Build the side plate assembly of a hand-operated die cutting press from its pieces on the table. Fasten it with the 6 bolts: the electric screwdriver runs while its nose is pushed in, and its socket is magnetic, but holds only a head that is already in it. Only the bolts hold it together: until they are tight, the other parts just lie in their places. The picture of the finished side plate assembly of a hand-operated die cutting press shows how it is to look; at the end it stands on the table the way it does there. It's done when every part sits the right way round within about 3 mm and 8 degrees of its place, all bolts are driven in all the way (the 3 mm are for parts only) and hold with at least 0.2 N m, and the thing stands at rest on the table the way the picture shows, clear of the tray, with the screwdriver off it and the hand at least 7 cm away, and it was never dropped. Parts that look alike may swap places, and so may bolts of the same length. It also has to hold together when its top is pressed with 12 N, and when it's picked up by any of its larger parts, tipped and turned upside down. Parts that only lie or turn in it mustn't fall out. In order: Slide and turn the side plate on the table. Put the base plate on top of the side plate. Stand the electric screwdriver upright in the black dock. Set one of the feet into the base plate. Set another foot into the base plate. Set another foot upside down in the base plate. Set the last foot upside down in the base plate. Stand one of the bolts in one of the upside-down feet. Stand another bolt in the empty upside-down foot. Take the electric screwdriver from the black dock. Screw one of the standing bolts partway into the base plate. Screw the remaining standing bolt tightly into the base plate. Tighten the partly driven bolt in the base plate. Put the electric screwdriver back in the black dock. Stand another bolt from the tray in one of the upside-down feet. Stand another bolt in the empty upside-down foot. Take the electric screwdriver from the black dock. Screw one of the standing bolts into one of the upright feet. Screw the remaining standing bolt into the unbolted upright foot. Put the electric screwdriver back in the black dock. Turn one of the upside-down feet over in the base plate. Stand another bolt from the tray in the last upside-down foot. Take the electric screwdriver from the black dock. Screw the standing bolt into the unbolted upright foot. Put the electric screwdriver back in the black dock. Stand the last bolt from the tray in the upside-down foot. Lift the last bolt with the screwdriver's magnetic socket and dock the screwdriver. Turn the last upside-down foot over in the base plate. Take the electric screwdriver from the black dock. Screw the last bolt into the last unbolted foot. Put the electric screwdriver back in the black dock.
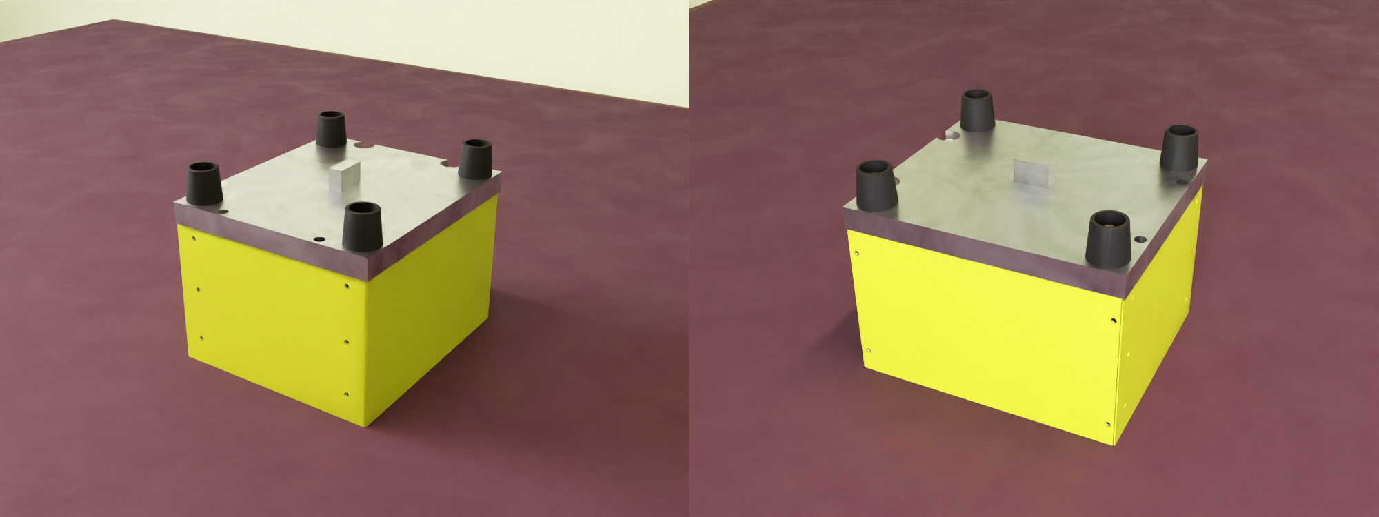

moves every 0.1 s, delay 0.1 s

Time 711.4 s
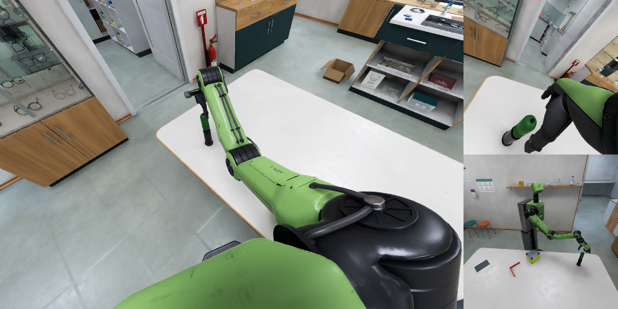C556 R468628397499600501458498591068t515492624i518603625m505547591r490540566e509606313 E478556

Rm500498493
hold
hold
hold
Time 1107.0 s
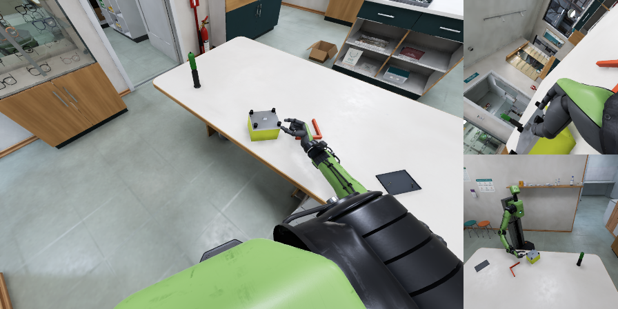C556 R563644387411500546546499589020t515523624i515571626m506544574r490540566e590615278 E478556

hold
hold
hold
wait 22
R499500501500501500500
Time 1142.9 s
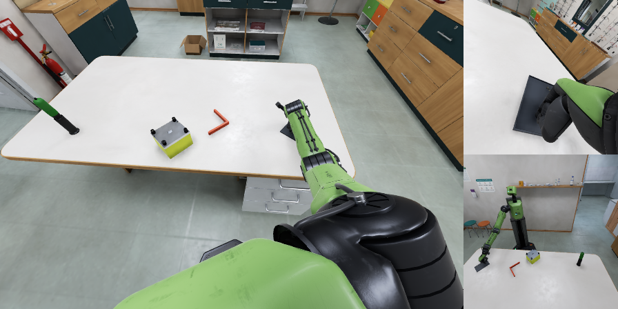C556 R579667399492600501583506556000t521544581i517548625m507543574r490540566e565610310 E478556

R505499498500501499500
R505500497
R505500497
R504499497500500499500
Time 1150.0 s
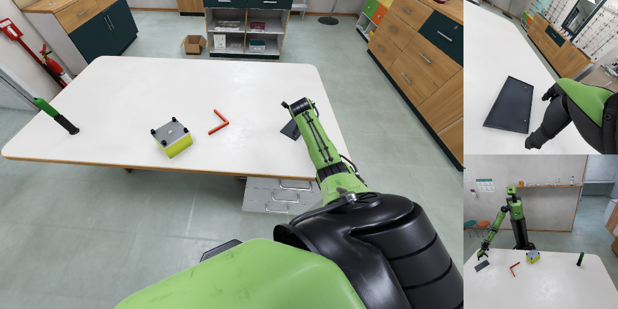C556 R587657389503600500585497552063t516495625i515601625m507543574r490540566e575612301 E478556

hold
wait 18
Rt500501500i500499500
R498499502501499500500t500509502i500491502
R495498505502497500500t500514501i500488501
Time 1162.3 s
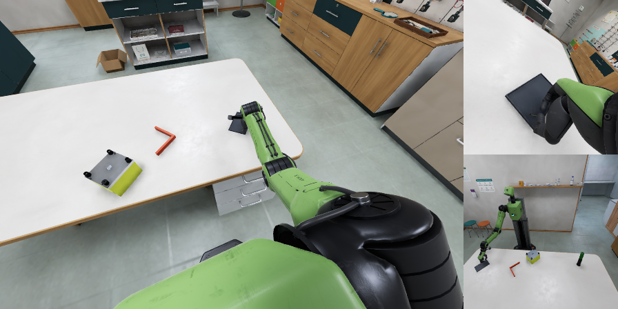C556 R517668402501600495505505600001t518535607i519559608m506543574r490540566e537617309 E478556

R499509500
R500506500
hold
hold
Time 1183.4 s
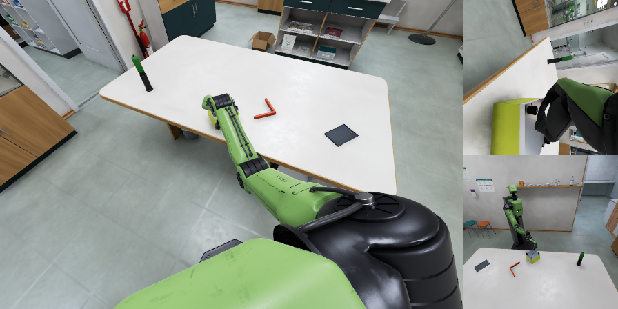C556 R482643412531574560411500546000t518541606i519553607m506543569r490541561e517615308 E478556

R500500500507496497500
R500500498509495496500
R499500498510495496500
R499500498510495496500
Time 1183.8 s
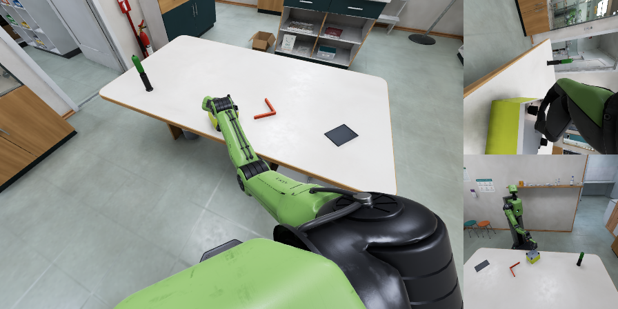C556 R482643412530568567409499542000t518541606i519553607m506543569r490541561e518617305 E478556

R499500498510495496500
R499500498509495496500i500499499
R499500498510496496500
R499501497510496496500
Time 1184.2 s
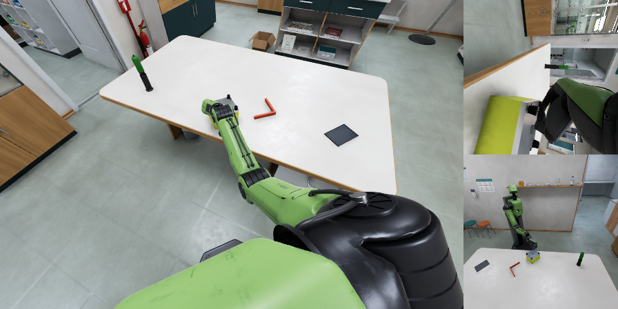C556 R481642412528556578406499535000t518541606i519553607m506543569r490541561e519620301 E478556

R500501497510497497500
R500501497510497497500
R499501498510497497500
R499502498510498497500
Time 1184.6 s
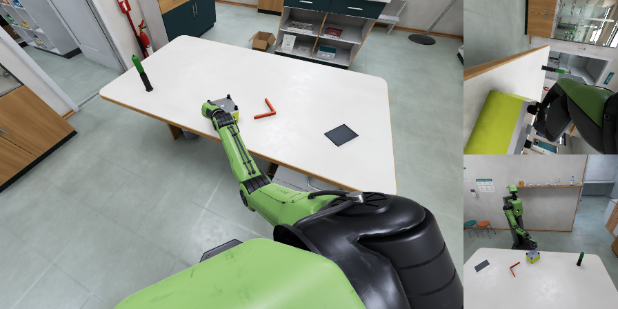C556 R481642411527542587405499530000t518541606i519553607m506543569r490541561e520624297 E478556

R500501498510498497500
R500501498507499498500
R500501499503499499500
hold
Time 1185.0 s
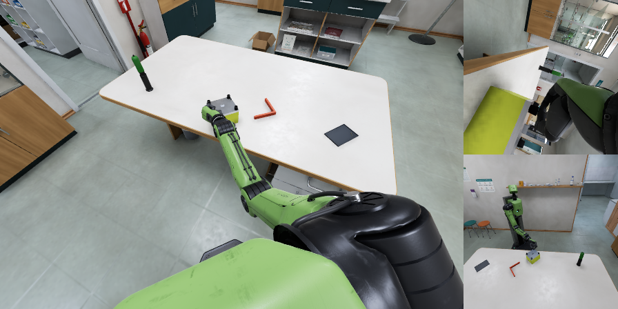C556 R481642411526529592404499527000t518541606i519553607m506543569r490541561e521626293 E478556

hold
hold
hold
hold
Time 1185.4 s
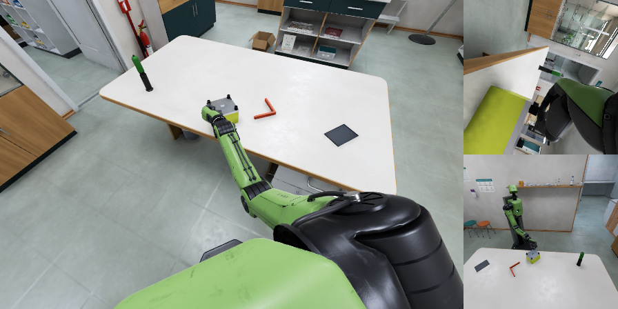C556 R481642411525529592404499527000t518541606i519553607m506543569r490541561e521626293 E478556

hold
hold
hold
hold
hold
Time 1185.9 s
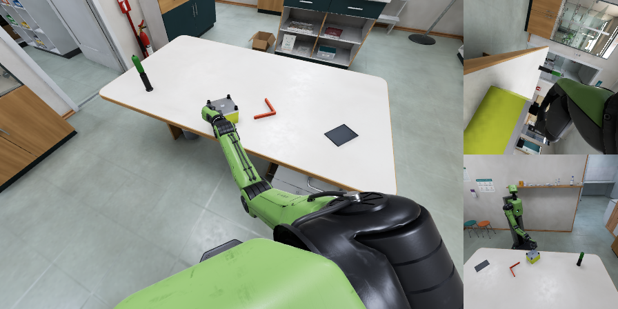C556 R481642411526529592404499527000t518541606i519553607m506543569r490541561e521626293 E478556

hold
hold
Rt500500501i500499500
Rt500499500i500501500
Rt500497500i500503500
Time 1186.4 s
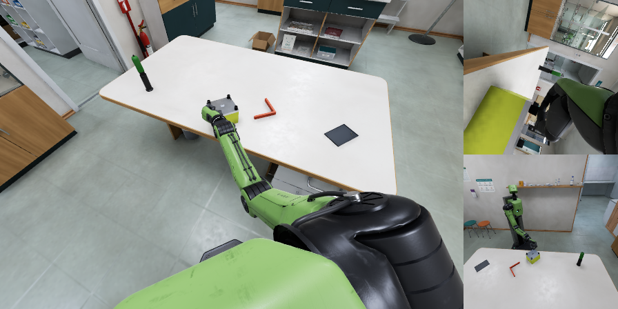C556 R481642411526529592404499527000t518540606i519553607m506543569r490541561e521626293 E478556

Rt500496500i500504500
Rt500493500i499507500m500500502r500499502
Rt500494501r500499504
Ri499504501m500500502
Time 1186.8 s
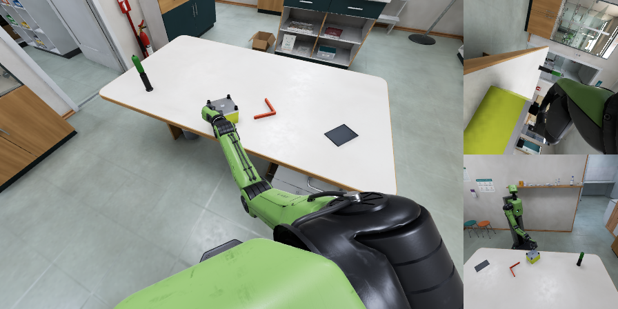C556 R481642411526529592404499527001t518535606i519559607m506543570r490541562e521626293 E478556

Rm500500502r500500503
Rm500500502
R500499501t500499500i500501500m500500502
R500499503502500499500
R501499506504500499500
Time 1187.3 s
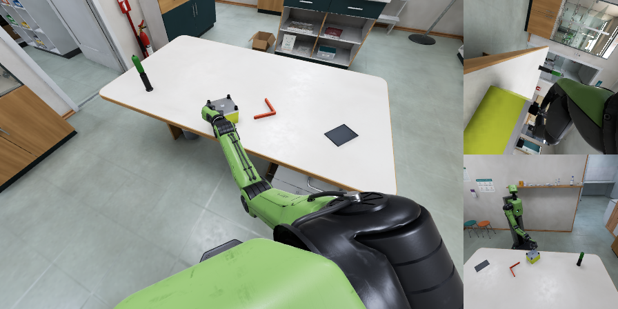C556 R481642411526528592404499527006t518532607i518562608m506543573r490540566e521626293 E478556

R502500509506500498500m500500501
R503499510507500498500
R502499508506500499500
R501499505504500499500
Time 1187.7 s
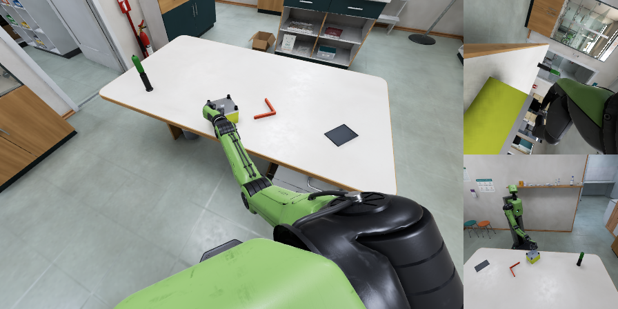C556 R482641415526520595404500527007t518531607i518563608m506543574r490540566e521625296 E478556

hold
R500500501
Rt500503500i500497500
Rt499505500i500495500
Ri500495500
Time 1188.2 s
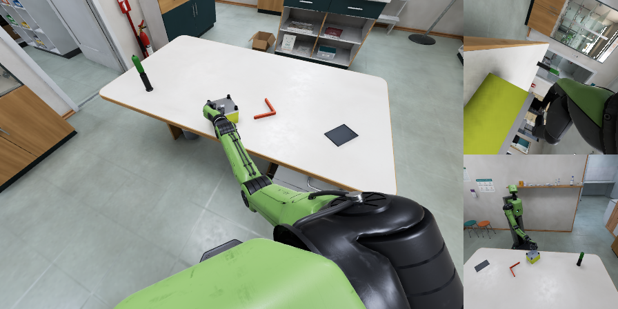C556 R482641416526517595404500526006t518532607i518562608m506543574r490540566e521624297 E478556

Rt500503500i501495500
Ri501495500
Ri500495500
Rt500502500i500495500
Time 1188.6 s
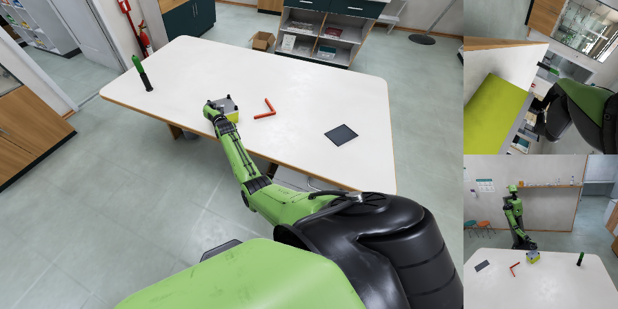C556 R482641416526517595404500526000t518537607i519556608m506543574r490540566e521624297 E478556

Rt500503500
Rt500504500
R500500499t500505499i500499499
R500500498t500501499i501498498
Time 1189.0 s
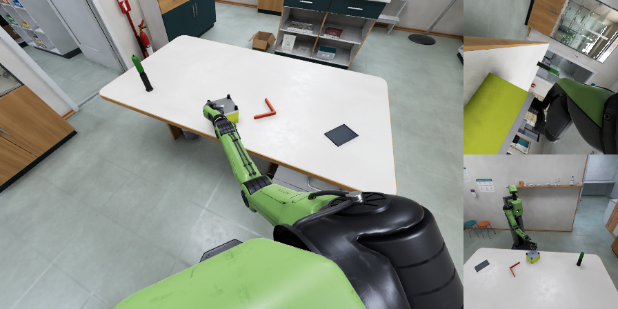C556 R482641416526517595404500526000t518539607i519552609m506543574r490540566e521624297 E478556

R500500497t500501498i501497498m500500498r500500498
R499500497m500500497r500500497
R499500497m500500497
R499500498m500500498r500500498
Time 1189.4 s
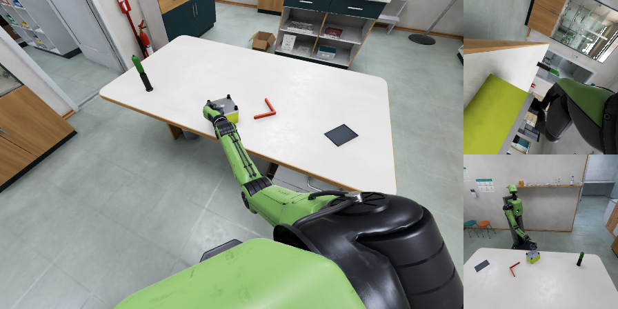C556 R482641415526517595404500526000t517540606i520551608m506543572r490541564e521625296 E478556

R499500498m500500498
R499500498
R499500498500500500500
R499500498
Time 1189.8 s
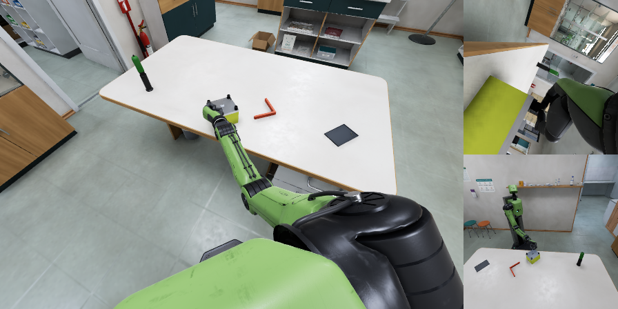C556 R481641414526517595403500526000t517540606i520551608m506543570r490541562e521625295 E478556

R500500498
R500500498
hold
hold
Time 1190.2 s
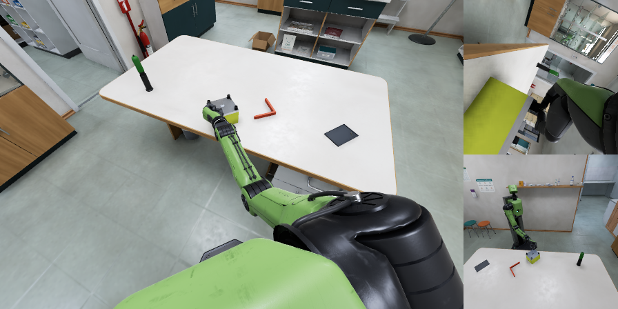C556 R481641413525517595403500526000t517540606i520551608m506543570r490540562e521625294 E478556

hold
hold
hold
hold
hold
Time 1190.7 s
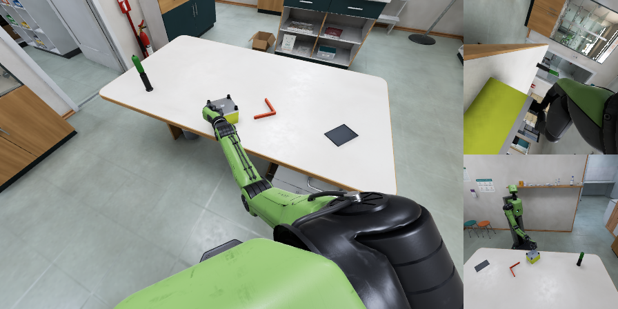C556 R481641413525517595403500526000t517540606i520551608m506543570r490540562e521625294 E478556

R499499500
R499498500
R500495500
R500492500498500500500
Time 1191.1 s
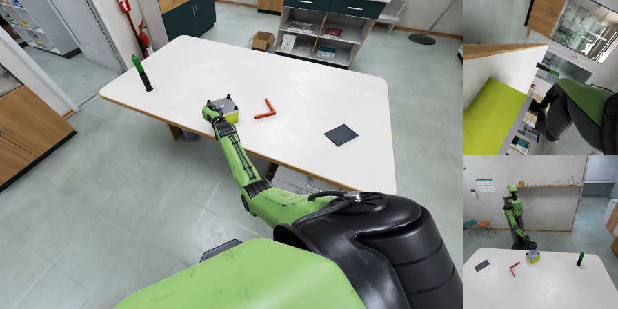C556 R481641413525517595403500526000t517540606i520551608m506543570r490540562e521625294 E478556

R500492500495501501500
R500492500491501503500
R500493500487502504500
R500493499484503505500
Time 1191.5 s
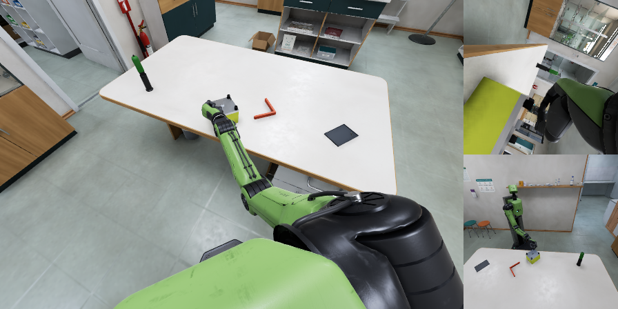C556 R481638413526525593404500527000t517540606i520551608m506543570r490540562e521625295 E478556

R500493498483504505500
R500494497483504506500
R499495497483505506500
R499495497483506506500
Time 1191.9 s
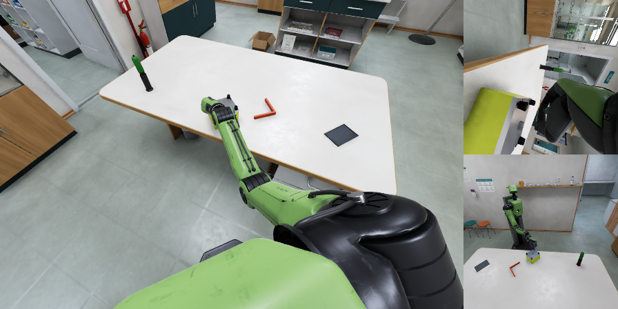C556 R481636412528548583405499532000t517540606i520551608m506543570r490540562e519622299 E478556

R499494498485506506500
R499495498486507506500
R499495498488506505500
R499496498492504503500
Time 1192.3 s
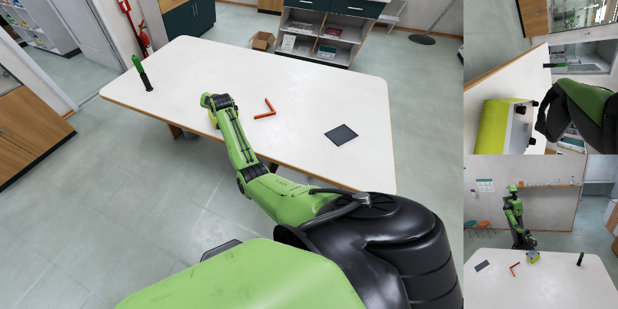C556 R481635410529568567409499541000t517540606i520551608m506543570r490540562e517617305 E478556

R499498499496503502500
R499499500498501501500
hold
R500500499500500500500
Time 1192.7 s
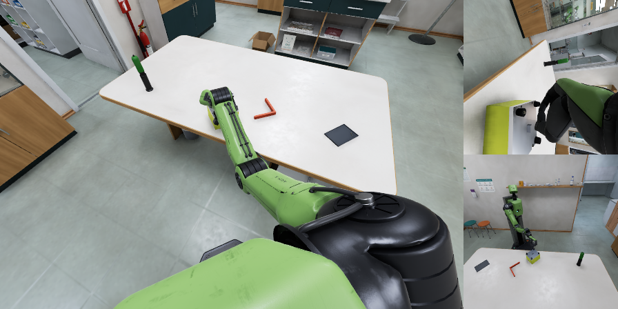C556 R481634409530574560411499545000t517540606i520551608m506543570r490540562e516615307 E478556

hold
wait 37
Rt500501501i500499501
Rt501496505i498508509m500500507
Rt500479516i498528518m499507531
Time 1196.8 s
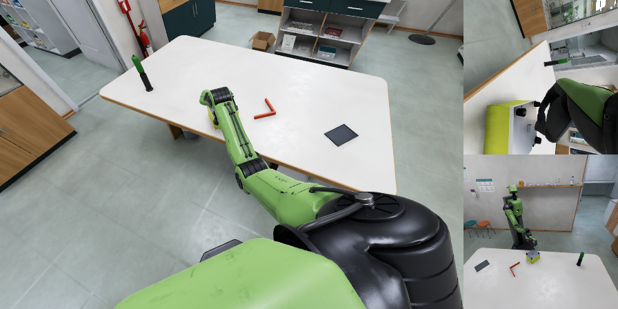C556 R481634409530574560411499545000t517540607i520551609m506543570r490540562e516615307 E478556

Rt500459518i502545516m498533550r500500502
Rt499457510i505541506m500554544r500500503
Rt499470501i503525498m502548523r500500504
Rt498486498i503511497m501527505r500500502
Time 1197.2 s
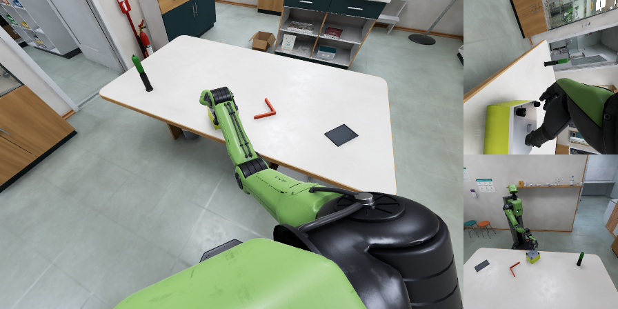C556 R481634409530574560411499545079t517497625i521598626m505583624r490540565e516615307 E478556

Rm501515500
Rt499498499m500510499
Rm500506500
hold
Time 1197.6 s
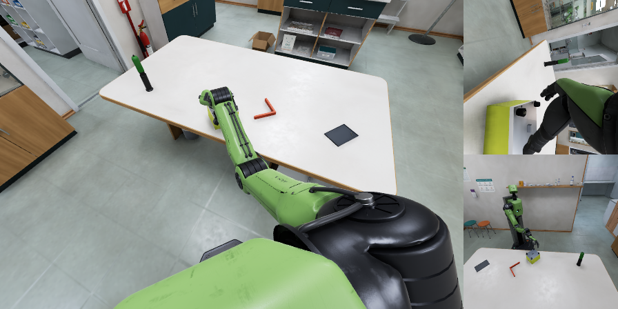C556 R481634409530574560411499545096t516488623i524605624m507605625r490540566e516615307 E478556

hold
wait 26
R500499501t499513502i500490501m500493500
R501497501499502502500t499517502i500484501m500488500
R503495502497504504500t500509501m500489499
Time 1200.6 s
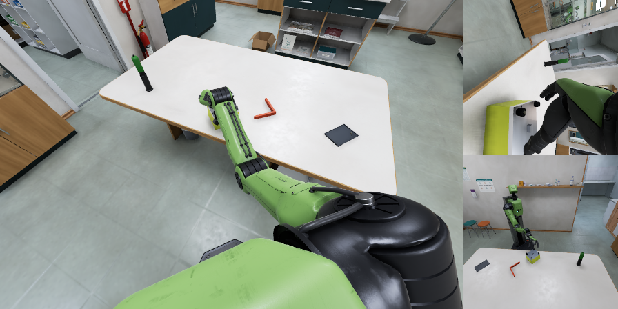C556 R481634409530574560411499545091t515494624i523599625m507602626r490540566e516615307 E478556

R506491503495507506500t500505500i500495500m500490500
R508487505494510507500t500503500i500498500m500495500
R509485505493512509500t500504500i500498500m500499500
R510485504493513509500t500508500i500496500m500498500r500500499
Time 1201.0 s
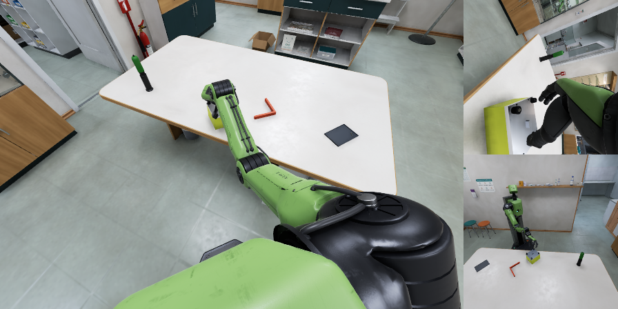C556 R483630411529581551417495556072t515504624i523590625m507591625r490540566e517612310 E478556

R510485503493513509500t500501500i501500500r500499500
R510485503493513509500t500498500i500501500r500500501
R510485504493513509500r500500501
R509483504493513509500
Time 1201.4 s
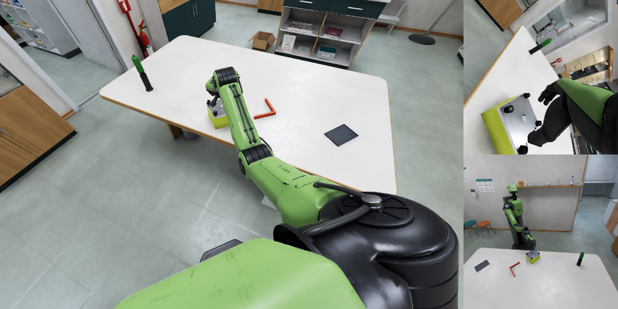C556 R487624411525590536431491571069t515505625i524589625m507589625r490540566e519608315 E478556

R509482504494513509500
R509481504494513509500
R509482503494514509500
R509481503494514509500
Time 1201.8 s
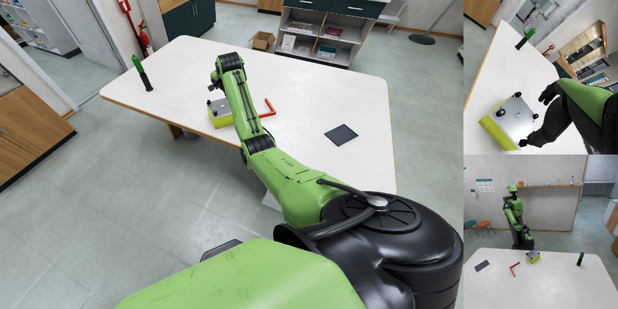C556 R491616413519595523448490585070t515504625i523589625m507589625r490540566e520603320 E478556

R510481502495514508500
R511481501495514508500
R511482500495514508500
R511482500495514508500
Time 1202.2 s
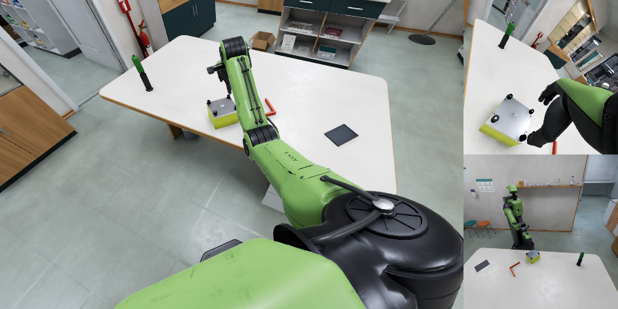C556 R495609413510599512468491594070t515504625i523589625m507589625r490540566e522597324 E478556

R510483501496513508500
R508486501496511506500
R506491500497508504500
R504495500499505503500
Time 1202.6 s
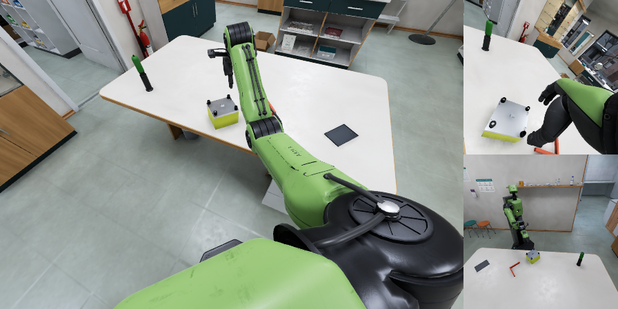C556 R498602413501600505486495599070t515504625i523589625m507589625r490540566e523593327 E478556

R502497500
hold
hold
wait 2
R499500500 B505500503
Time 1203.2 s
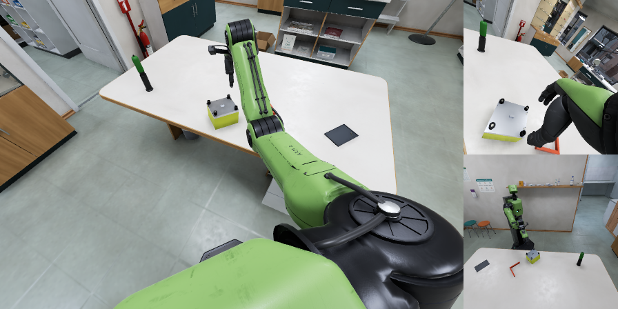C556 R499601413499600505489495599070t515504625i523589625m507589625r490540566e524592327 E478556

R496500500 B514500507
R491501501499498500500 B524500511
R488503503499498500500 B533500515
R487502502499498500500 B541501519
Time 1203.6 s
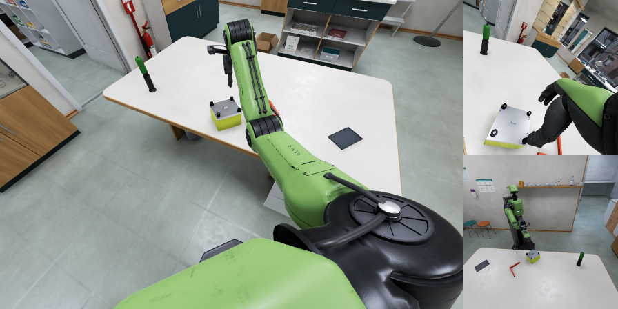C556 R497601413499600505488495599070t515504625i523589625m507589625r490540566e522592328 E478556

R487501500500498501500 B548501524
R488500500500498501500 B554501526
R490501501500498500500 B560501529
R491500501500498500500 B565502532
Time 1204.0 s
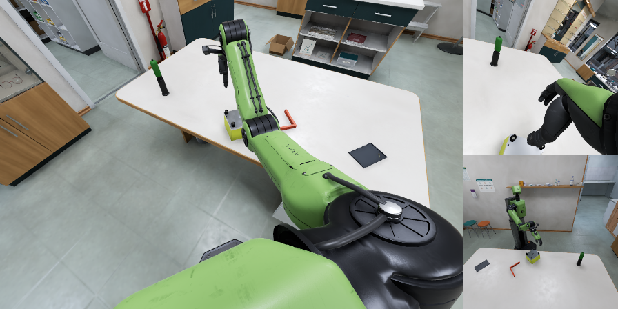C556 R493601413498600504485495599070t515504625i523589625m507589625r490540566e520591328 E478556

R491501501500498500500 B568502534
R492500500 B570502534
R495500499500499500500 B571502534
R497500499 B570502535
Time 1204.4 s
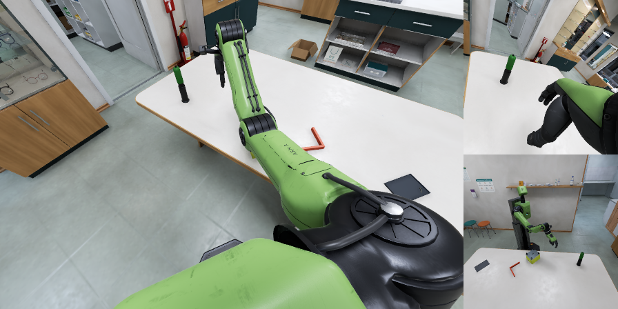C556 R489601413498600504482495598070t515504625i523589625m507589625r490540566e518590327 E478556

B567502534
R501499499 B564502532
R503499499500501500500 B560502529
R506499499 B555502526
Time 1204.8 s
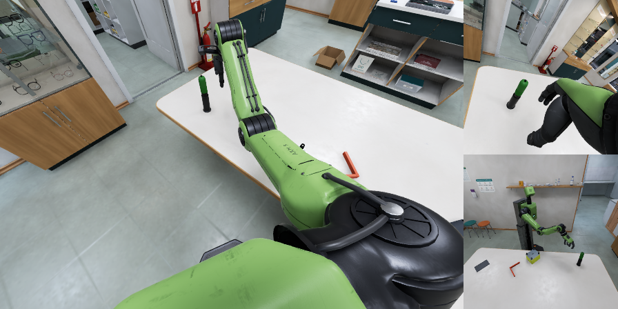C556 R489601412498600504482496598070t515504625i523589625m507589625r490540566e518590327 E478556

R507500500500501500500 B548501523
R509499499500502500500 B540501519
R510498499501502500500 B531501515
R510497498501502500500 B523501511
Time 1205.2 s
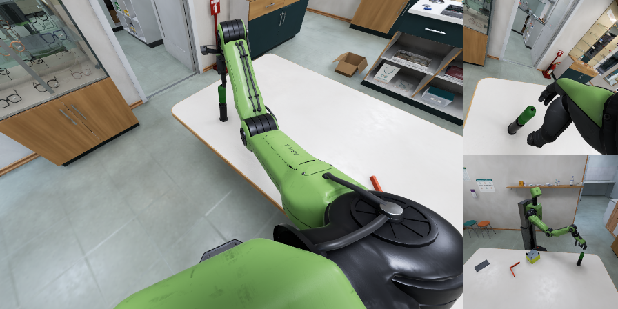C557 R492602412498600504484496599070t515504625i523589625m507589625r490540566e520590326 E478556

R512498498500502499500 B514500505
R514499499500503499500
R513499499
R508499498
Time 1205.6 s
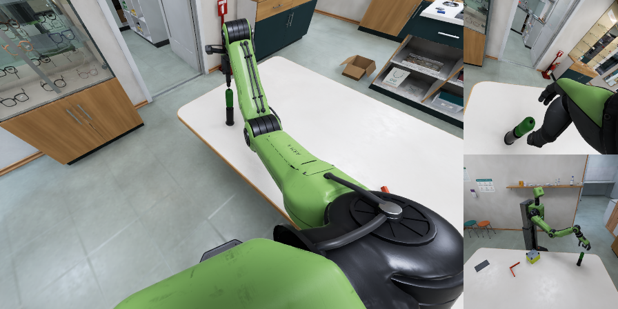C557 R497602413499600504487496599070t515504625i523589625m507589625r490540566e523591327 E478556

R502500499500501500500
hold
R500500501
hold
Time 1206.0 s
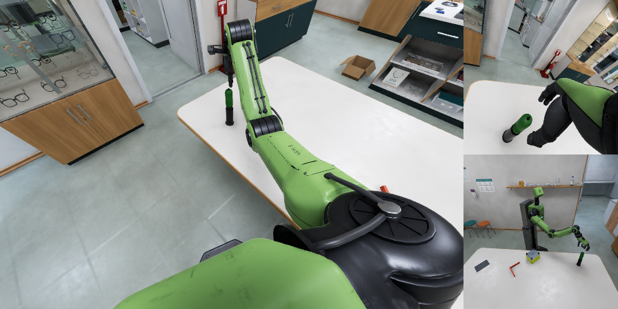C556 R498601413499600504489496599070t515504625i523589625m507589625r490540566e523592327 E478556

R501499499
R501500500
hold
R499501500
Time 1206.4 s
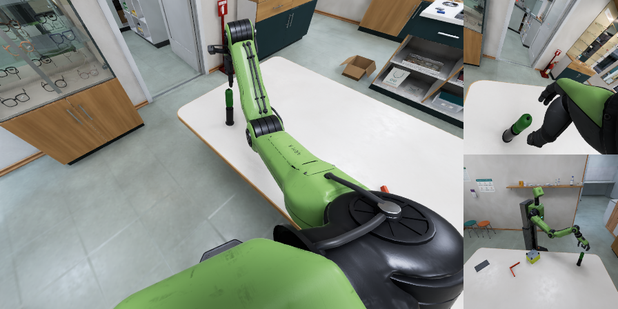C556 R499601413499600504489495599070t515504625i523589625m507589625r490540566e523592327 E478556

R499508504499500500500
R498517508498499499500
R497522511497499499500
R497523511
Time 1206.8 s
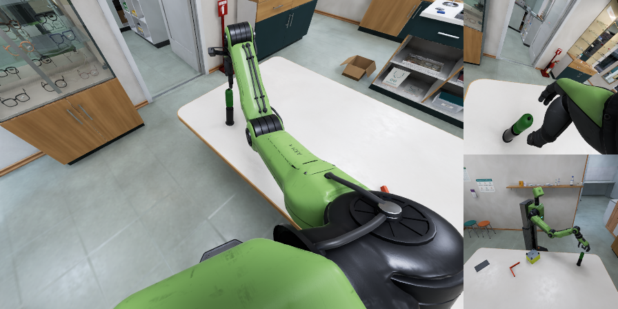C556 R498605415500600503488497599070t515504625i523589625m507589625r490540566e523591328 E478556

R498514507499500500500
R499505502
hold
R500500499
